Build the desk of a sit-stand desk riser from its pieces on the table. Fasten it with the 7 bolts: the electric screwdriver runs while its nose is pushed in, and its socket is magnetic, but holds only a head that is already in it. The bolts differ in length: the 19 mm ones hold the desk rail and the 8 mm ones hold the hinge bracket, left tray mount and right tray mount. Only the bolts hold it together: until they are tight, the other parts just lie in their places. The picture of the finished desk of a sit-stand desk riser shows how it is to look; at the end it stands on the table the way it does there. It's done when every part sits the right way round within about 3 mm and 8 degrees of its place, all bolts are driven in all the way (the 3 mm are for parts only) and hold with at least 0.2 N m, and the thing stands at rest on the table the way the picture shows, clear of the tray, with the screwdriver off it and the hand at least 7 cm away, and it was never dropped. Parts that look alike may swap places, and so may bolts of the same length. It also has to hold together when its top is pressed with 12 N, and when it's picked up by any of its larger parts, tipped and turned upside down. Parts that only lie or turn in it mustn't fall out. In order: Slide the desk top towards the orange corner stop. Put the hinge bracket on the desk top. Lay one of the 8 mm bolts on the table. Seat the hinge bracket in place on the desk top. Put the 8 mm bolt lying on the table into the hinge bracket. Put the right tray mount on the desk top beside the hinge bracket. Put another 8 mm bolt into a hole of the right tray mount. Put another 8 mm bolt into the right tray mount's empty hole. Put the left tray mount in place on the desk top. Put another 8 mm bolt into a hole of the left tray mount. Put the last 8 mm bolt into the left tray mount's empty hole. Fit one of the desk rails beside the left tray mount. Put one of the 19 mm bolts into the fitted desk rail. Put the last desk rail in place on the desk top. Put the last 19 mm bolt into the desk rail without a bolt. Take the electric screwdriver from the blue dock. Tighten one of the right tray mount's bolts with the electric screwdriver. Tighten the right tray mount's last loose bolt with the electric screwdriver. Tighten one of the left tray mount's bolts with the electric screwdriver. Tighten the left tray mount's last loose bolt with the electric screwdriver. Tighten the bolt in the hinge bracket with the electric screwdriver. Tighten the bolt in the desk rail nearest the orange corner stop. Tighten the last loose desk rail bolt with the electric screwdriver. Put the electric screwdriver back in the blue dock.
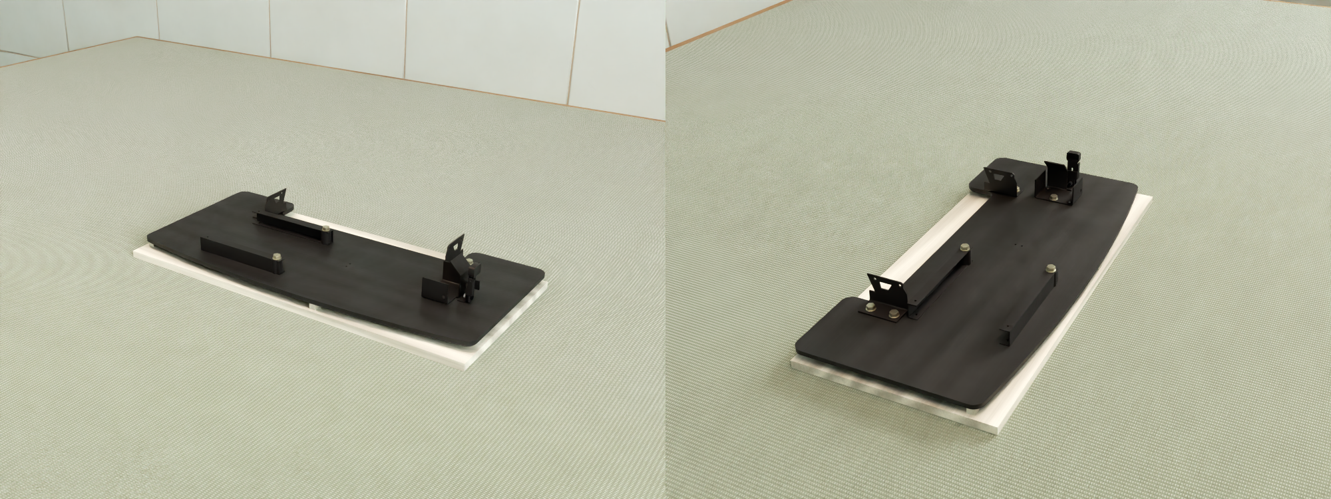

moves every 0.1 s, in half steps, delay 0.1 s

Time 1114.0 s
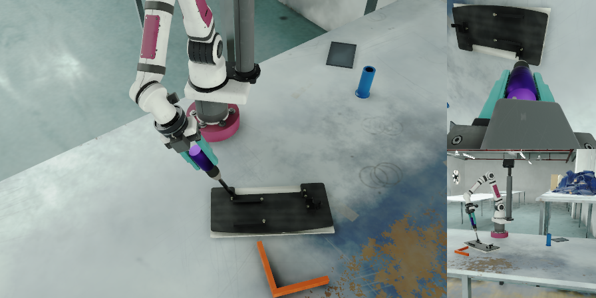C549 R480676387537593501407537499037

hold
R498496499
R498492499
R500490500
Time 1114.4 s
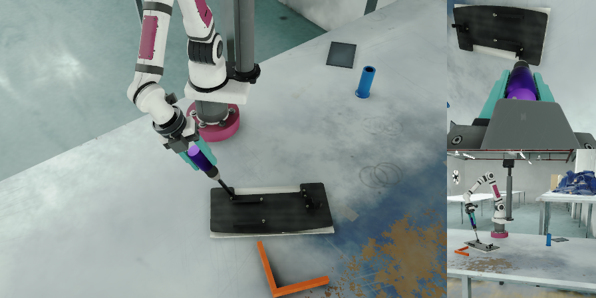C549 R479676387537593500407537499037

R500484500
R500476500
R503464499502500501500
R506458501502500505500
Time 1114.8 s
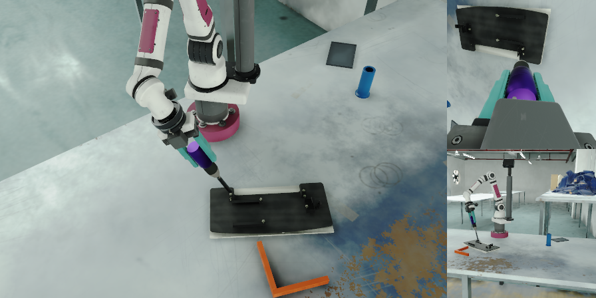C549 R479672387537593500407537499037

R517460498500500516500
R530468496499498527500
R545482489498498536500
R556494481498502540500
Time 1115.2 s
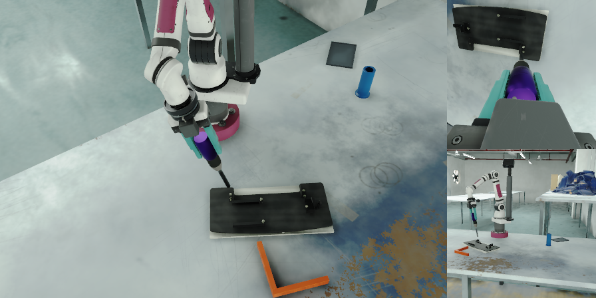C549 R484665387522598501402522498037

R551502478496502532500
R537508484496500519500
R518506489498500508500
hold
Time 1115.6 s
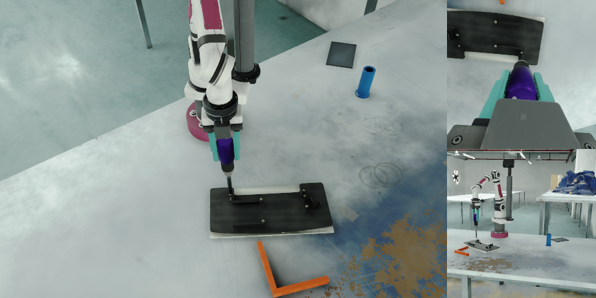C549 R493666383501600499400501499037

R500498500
hold
hold
hold
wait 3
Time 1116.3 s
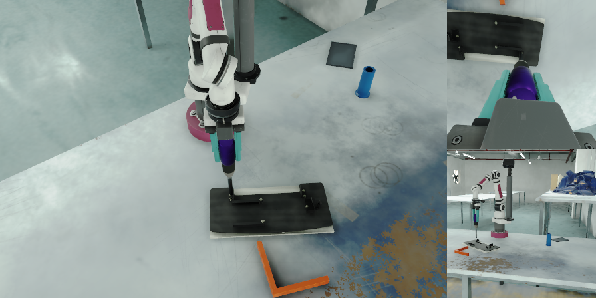C549 R493666383501600499400501499037

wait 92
R499508502
R498528503
R498534503
R498520503
hold
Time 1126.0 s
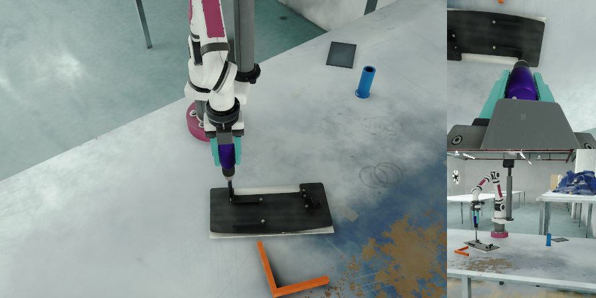C549 R493671384501600499400501499037

hold
hold
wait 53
R501500503497500501500
R503502504
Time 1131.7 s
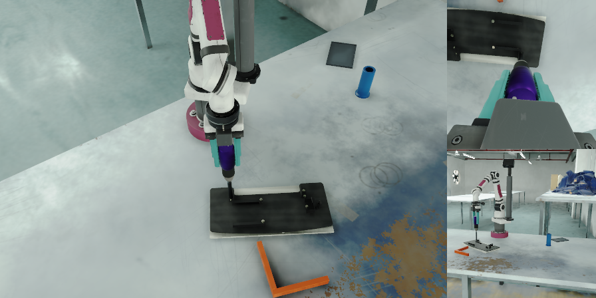C549 R493671384501600499400501499037

hold
hold
hold
hold
hold
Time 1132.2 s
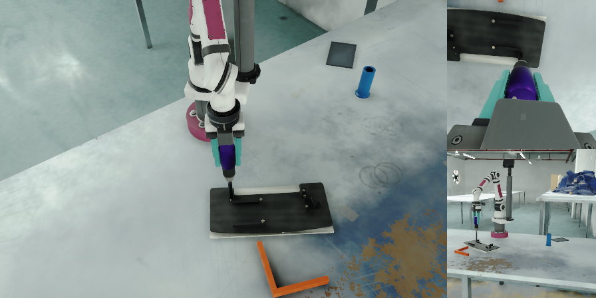C549 R493672384500600498400500499037

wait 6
R500502500
R500504500
hold
hold
hold
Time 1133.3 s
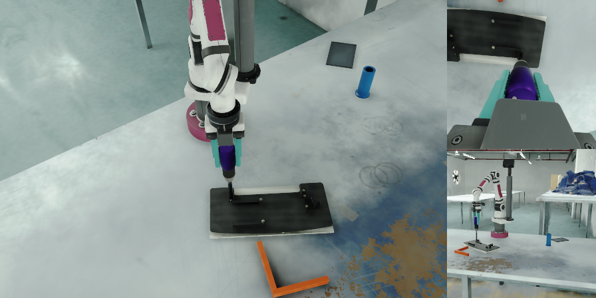C549 R493672384500600498400500499037

hold
hold
hold
hold
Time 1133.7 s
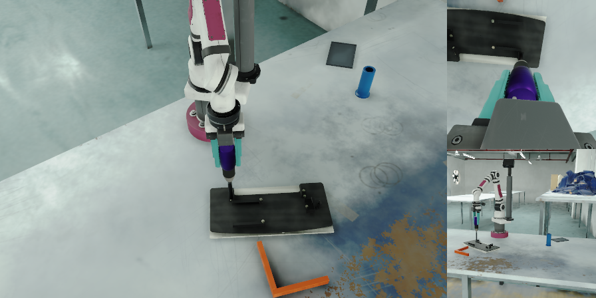C549 R493672384500600498400500499037

hold
hold
hold
R500500500
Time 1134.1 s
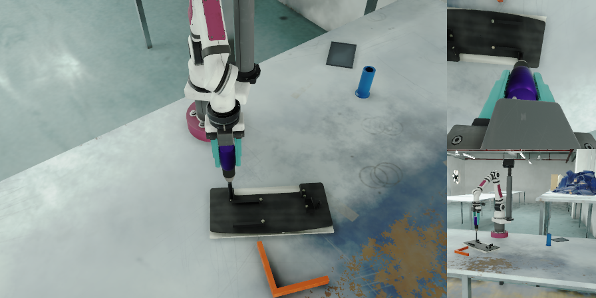C549 R493672384500600498400500499037

hold
hold
R498500499
hold
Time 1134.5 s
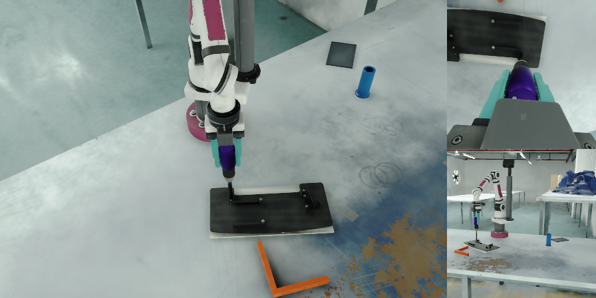C549 R493672384500600498400500499037

R499500497
R499498497
R497498496
hold
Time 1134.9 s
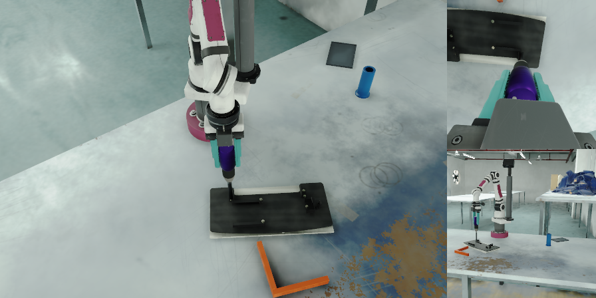C549 R493672384501600498400501499037

R500500496
hold
hold
hold
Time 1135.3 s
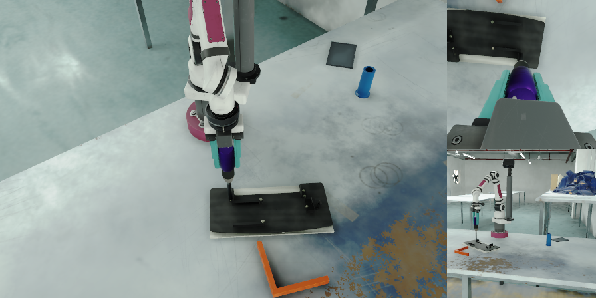C549 R493672383500600499400500499037

hold
hold
hold
hold
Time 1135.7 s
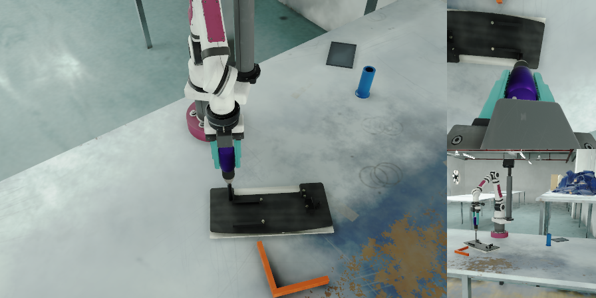C549 R493672383500600498400500499037

hold
hold
hold
hold
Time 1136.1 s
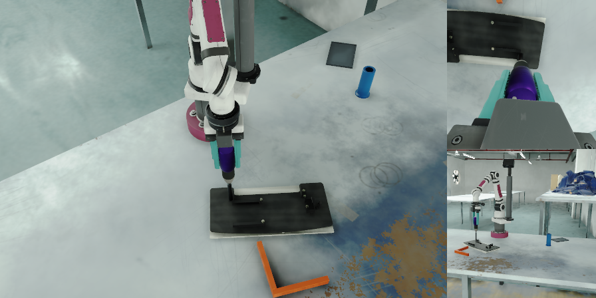C549 R493672383500600498400500499037

hold
hold
hold
hold
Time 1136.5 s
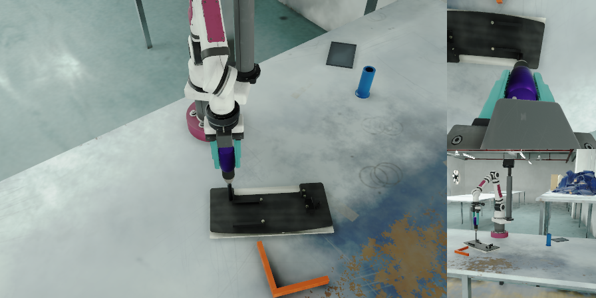C549 R493672383500600498400500499037

hold
hold
hold
hold
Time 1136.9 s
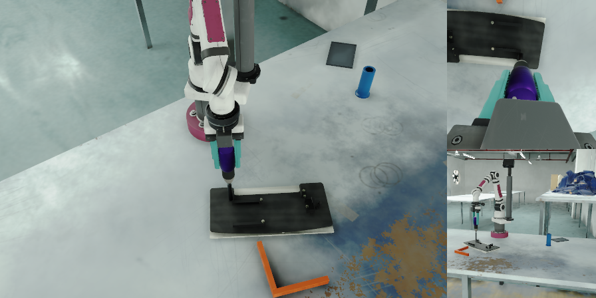C549 R493672383500600498400500499037

hold
hold
hold
hold
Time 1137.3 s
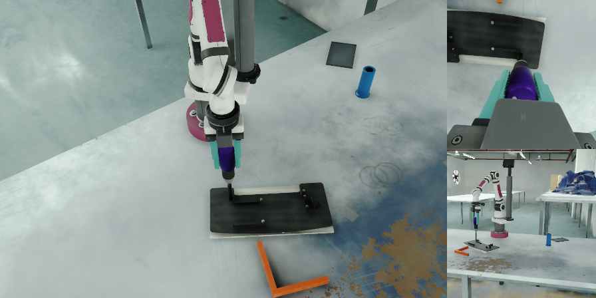C549 R493672383500600498400500499037

hold
hold
hold
hold
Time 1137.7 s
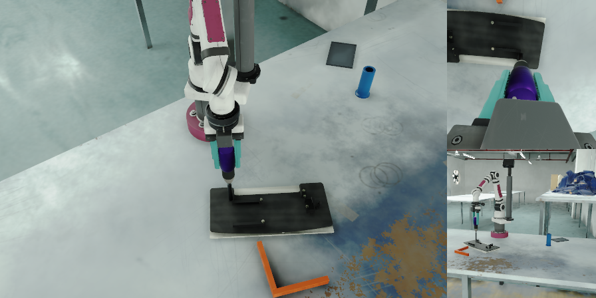C549 R493672383500600498400500499037

hold
hold
hold
hold
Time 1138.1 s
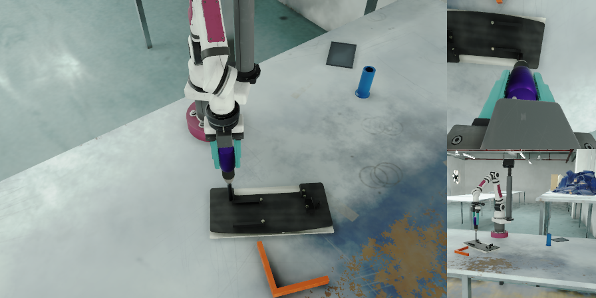C549 R493672383500600498400500499037

hold
hold
hold
hold
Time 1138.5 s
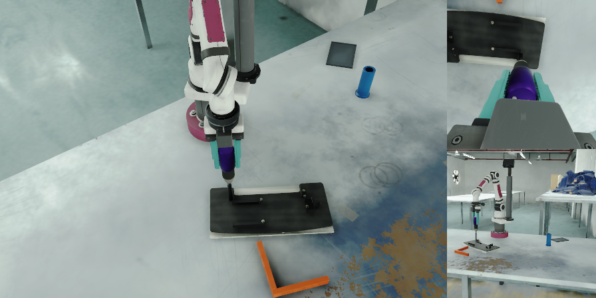C549 R493672383500600498400500499037

hold
hold
hold
hold
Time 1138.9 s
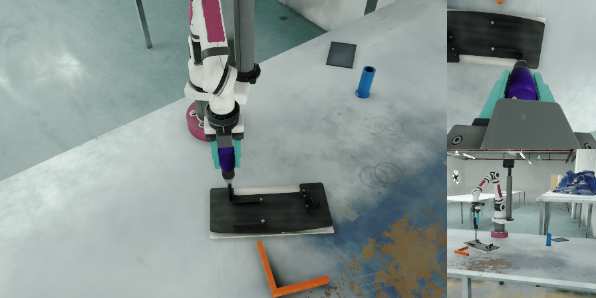C549 R493672383500600498400500499037

hold
hold
hold
hold
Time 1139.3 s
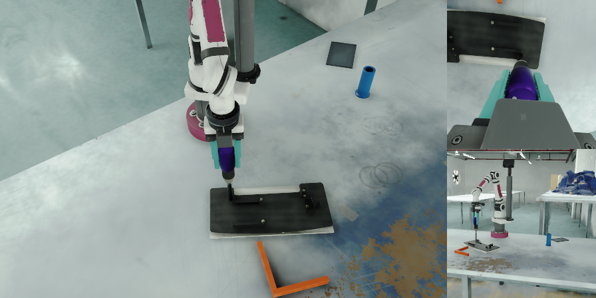C549 R493672383500600498400500499037

hold
hold
hold
hold
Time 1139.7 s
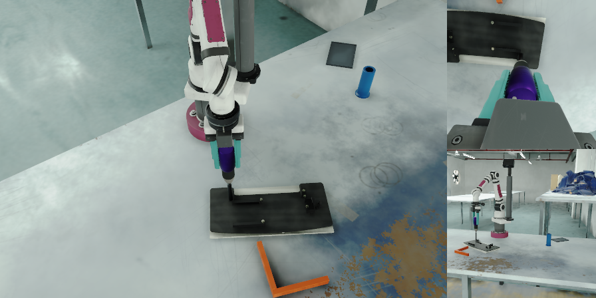C549 R493672383500600498400500499037

hold
hold
hold
hold
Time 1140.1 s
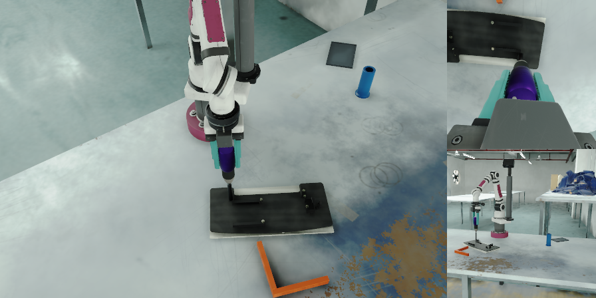C549 R493672383500600498400500499037

hold
hold
hold
hold
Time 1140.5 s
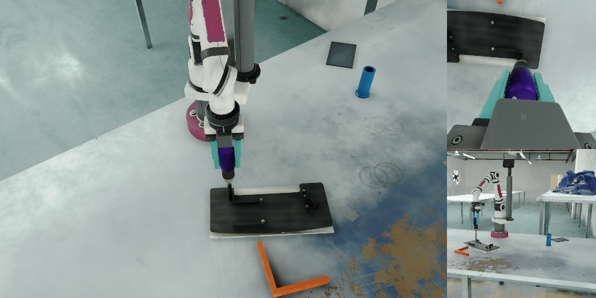C549 R493672383500600498400500499037

hold
hold
hold
R503498499501500503500
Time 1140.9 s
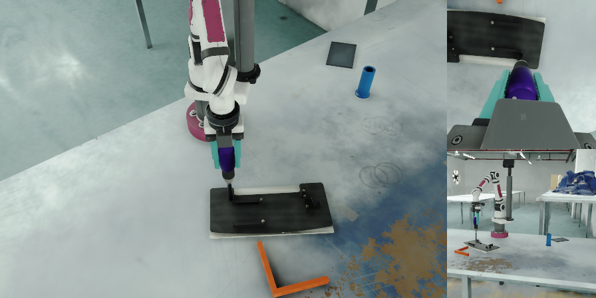C549 R493672383500600498400500499037

R504498500
hold
hold
hold
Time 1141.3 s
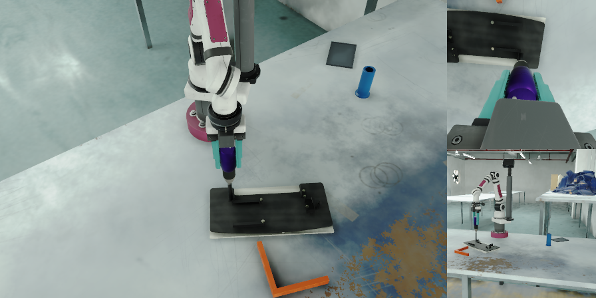C549 R493672383499600498400499499037

hold
hold
hold
hold
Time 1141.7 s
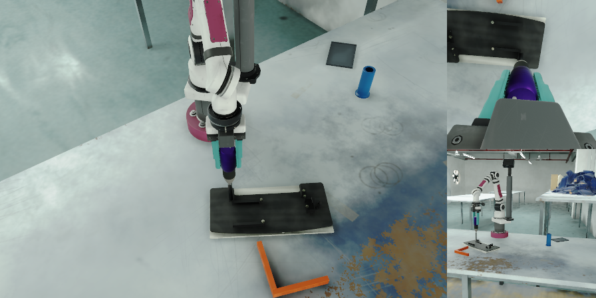C549 R493672383499600498400499499037

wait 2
R500500500
hold
R500500500
R500500500
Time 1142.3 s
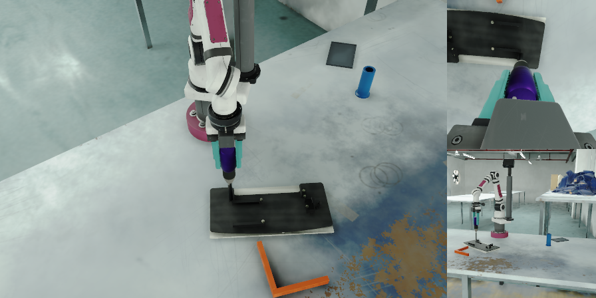C549 R493673383499600498400499499037

R500502500
R500504500
R499506502
R499506502
R499506502
R500506500
R500506500
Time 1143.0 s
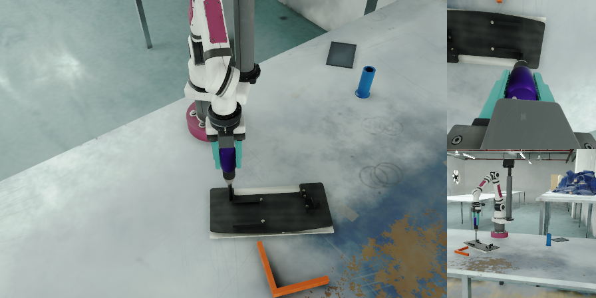C549 R493673383499600498400499499037

hold
R499506502
hold
hold
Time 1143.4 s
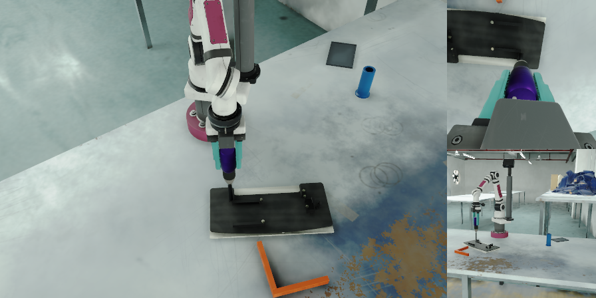C549 R493673383499600498400499499037

R500506500
hold
hold
hold
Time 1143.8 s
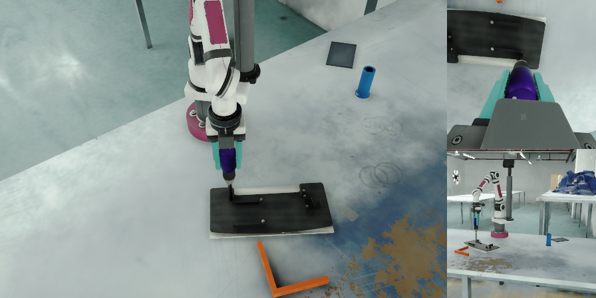C549 R493673383499600498400499499037

R500506500
hold
R500506500
hold
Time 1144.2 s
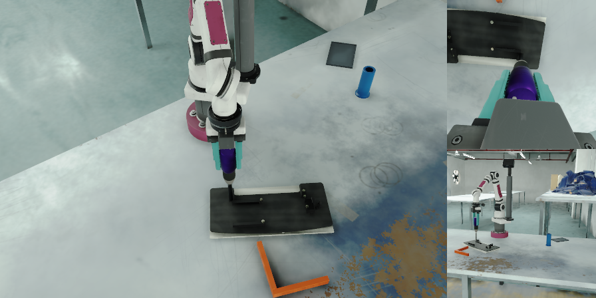C549 R493674383499600498400499499037

R500506500
hold
R500508500
hold
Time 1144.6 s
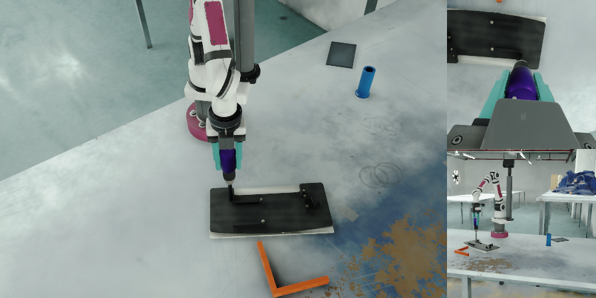C549 R493674383499600498400499499037

hold
hold
hold
R499506502
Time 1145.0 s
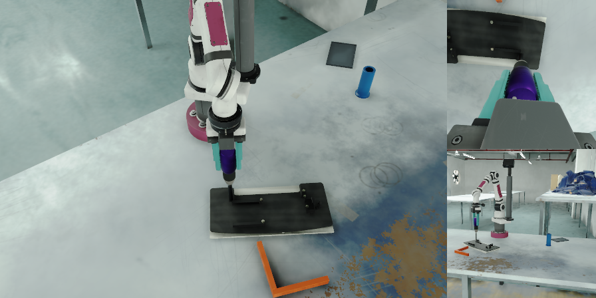C549 R493674383499600498400499499037

hold
hold
R500506500
hold
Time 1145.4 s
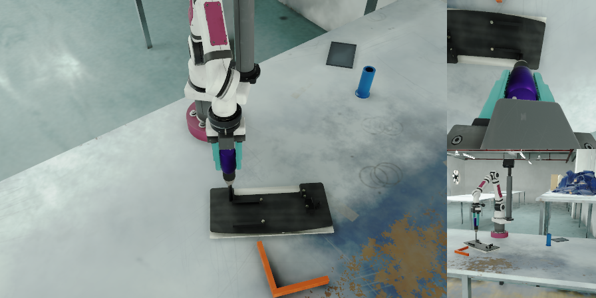C549 R493674383499600498400499499037

hold
R500506500
hold
hold
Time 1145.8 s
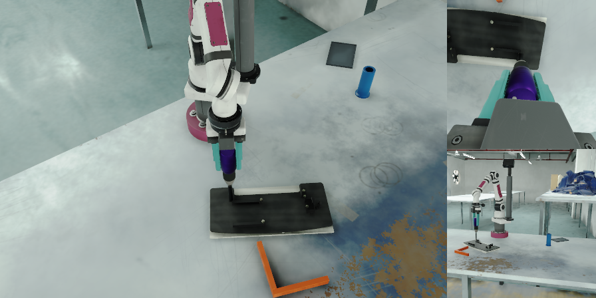C549 R493674383499600498400499498037

hold
hold
hold
hold
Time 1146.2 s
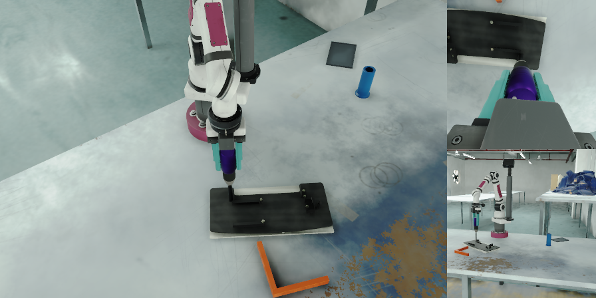C549 R493674383499600498400499499037

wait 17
R498502499
R498500499
R499500502
R497500501498500499500
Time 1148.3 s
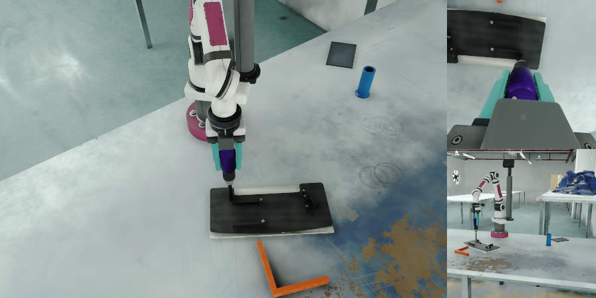C549 R493674383500600498400500499037

R495502502499500497500
R493502501501500494500
R488502500500500491500
R488502500500500491500
